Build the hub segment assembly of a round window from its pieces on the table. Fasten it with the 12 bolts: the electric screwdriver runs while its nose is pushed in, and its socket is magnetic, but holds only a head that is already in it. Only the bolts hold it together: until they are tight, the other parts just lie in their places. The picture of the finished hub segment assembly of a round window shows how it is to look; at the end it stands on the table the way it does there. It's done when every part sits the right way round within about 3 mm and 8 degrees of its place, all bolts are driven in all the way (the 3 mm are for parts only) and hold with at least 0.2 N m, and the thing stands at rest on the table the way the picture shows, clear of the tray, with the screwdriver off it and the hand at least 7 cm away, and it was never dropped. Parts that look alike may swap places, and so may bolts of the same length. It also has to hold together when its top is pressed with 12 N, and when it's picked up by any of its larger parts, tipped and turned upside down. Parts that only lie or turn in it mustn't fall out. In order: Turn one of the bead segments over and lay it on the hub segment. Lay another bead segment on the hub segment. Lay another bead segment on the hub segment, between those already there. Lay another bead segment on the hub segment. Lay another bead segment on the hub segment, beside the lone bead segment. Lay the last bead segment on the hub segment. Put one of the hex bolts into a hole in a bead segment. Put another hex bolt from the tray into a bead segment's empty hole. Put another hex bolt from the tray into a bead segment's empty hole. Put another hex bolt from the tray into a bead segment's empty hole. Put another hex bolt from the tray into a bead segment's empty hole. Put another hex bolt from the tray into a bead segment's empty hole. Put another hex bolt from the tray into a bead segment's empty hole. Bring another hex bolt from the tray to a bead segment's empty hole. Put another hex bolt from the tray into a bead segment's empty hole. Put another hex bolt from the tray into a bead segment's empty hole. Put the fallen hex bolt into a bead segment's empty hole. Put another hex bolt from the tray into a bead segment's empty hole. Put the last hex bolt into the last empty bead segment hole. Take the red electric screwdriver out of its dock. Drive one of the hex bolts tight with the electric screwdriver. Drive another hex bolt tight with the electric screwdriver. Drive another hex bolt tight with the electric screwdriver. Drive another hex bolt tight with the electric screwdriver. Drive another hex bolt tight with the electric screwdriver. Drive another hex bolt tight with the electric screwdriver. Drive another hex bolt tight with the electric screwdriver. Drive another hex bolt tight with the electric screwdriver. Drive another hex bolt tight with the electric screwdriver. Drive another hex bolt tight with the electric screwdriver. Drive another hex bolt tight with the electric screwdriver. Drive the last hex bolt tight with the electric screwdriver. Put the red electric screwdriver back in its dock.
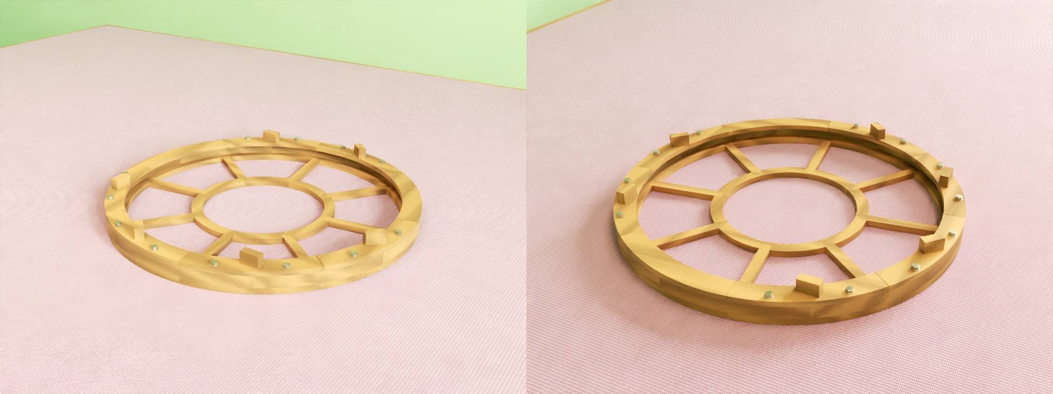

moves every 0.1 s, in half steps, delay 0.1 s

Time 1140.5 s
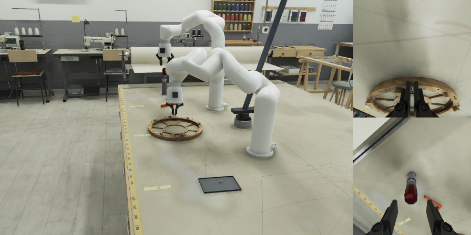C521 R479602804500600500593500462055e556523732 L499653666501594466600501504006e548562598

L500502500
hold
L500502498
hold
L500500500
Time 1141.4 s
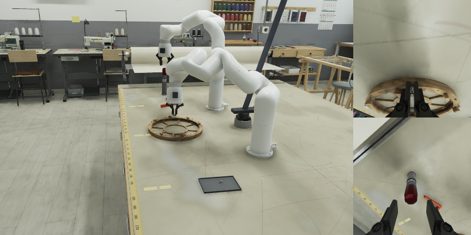C521 R479602804500600500593500462055e556523732 L499653666501594466600501504006e548563598

hold
hold
L500500500
L500502502
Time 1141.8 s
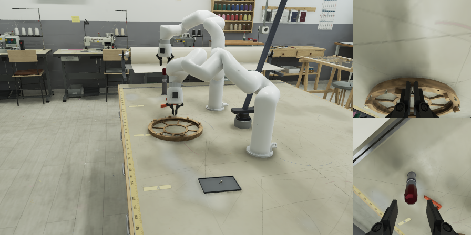C521 R479602804500600500593500462055e556523732 L499653666500594466600501504006e548563598

L500506502
L502508500
L500506500
L500502500
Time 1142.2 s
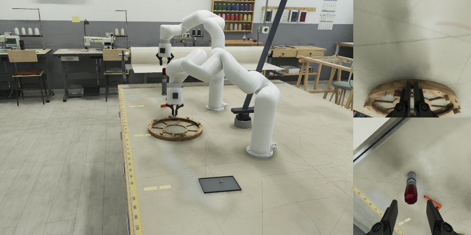C521 R479602804500600500593500462055e556523732 L499654666501594465600501504006e548563599

hold
hold
hold
hold
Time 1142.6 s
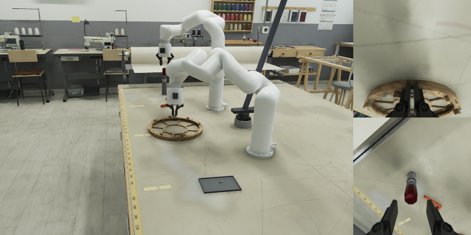C521 R479602804500600500593500462055e556523732 L499654666500594466600501504006e548563599

hold
hold
hold
hold
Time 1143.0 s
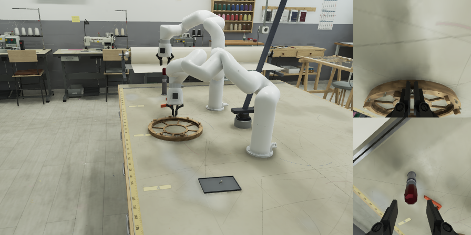C521 R479602804500600500593500462055e556523732 L499654666501594466600501504006e548563599

hold
hold
hold
hold
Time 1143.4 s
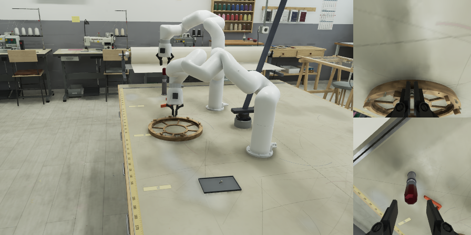C521 R479602804500600500593500462055e556523732 L499654666500594466600501504006e548563599

hold
hold
hold
hold
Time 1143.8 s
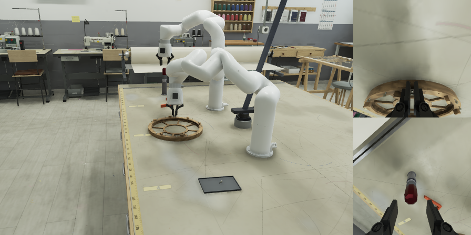C521 R479602804500600500593500462055e556523732 L499654666500594466600501504006e548563599

hold
hold
hold
hold
